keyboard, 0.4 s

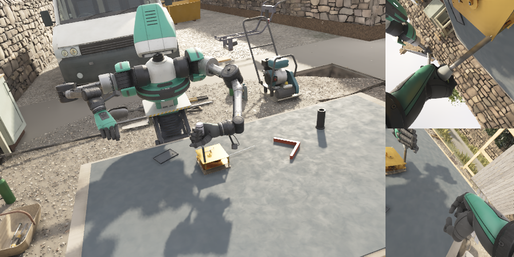R -421 569 1036, 0 100 0, 58 0 -82, 3, tips 17 34 107, 18 60 108, 7 43 74, -10 40 66, -21 39 60. L -94 603 983, -71 3 -70, 70 -7 -71, 0, tips 35 -65 102, 20 -38 68, 6 -36 68, -9 -32 64, -22 -31 61. Base. Camera 1563, -7 47 88, 99 14 0

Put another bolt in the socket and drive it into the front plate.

R> x1 L> d1 f2 w1 middle -1 -1 0
